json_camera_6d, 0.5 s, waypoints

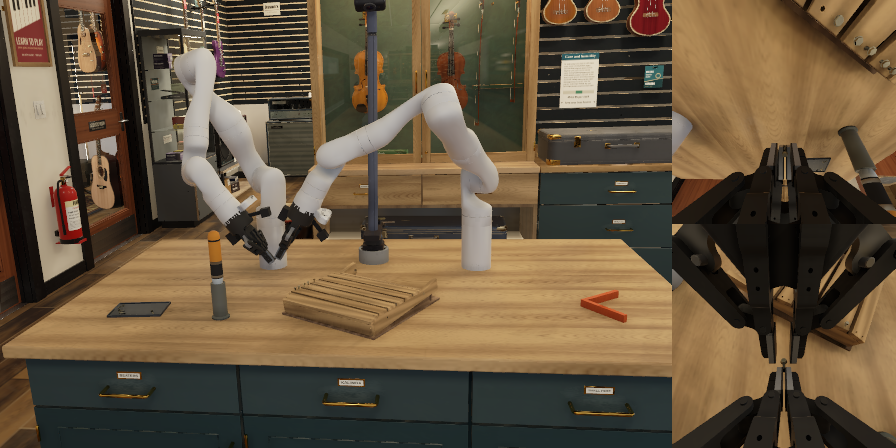R -196 90 1784, 63 77 11, -14 25 -96, 2. L -152 74 1774, -46 84 29, -14 26 -96, 14. Camera 633, -4 -97 -24
{"right": {"position": [-0.196, 0.090, 1.784], "rotation": [0.762, -0.592, -0.264, -0.138, 0.249, -0.959], "gripper": 0.002}, "left": {"position": [-0.152, 0.074, 1.774], "rotation": [0.874, 0.485, 0.000, -0.143, 0.258, -0.956], "gripper": 0.014}}

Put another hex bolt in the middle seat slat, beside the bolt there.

{"right": {"position": [-0.196, 0.090, 1.784], "rotation": [0.761, -0.592, -0.264, -0.138, 0.249, -0.959], "gripper": 0.000}, "left": {"position": [-0.155, 0.079, 1.776], "rotation": [0.874, 0.486, -0.001, -0.144, 0.258, -0.955], "gripper": 0.014}}
